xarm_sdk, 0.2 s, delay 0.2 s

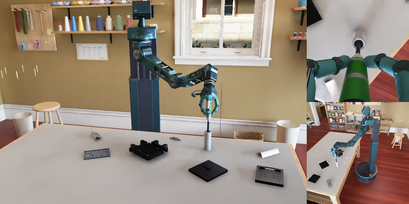R 551 375 983, 3 1 -100, -96 28 -2, 24, tips 0 -22 150, 17 10 150, -17 10 150. Base. Camera 2075 70 1548, -95 0 -30, 1 100 -3
arm.set_servo_cartesian([550.7, 374.9, 983.1, -178.8, 1.1, -106.1])
arm.set_gripper_position(141)
arm.move_thumb(0.0, -21.8, 150.0)
arm.move_index(17.0, 9.8, 150.1)
arm.move_middle(-17.4, 10.0, 149.6)
base.move(0.0, 0.0, 0.0)

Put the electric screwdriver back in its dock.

arm.set_servo_cartesian([550.5, 374.4, 917.1, -178.8, 1.1, -106.1])
arm.set_gripper_position(56)
arm.move_thumb(-1.0, -1.6, 139.1)
arm.move_index(-8.0, 0.8, 135.6)
arm.move_middle(9.6, -9.0, 129.6)
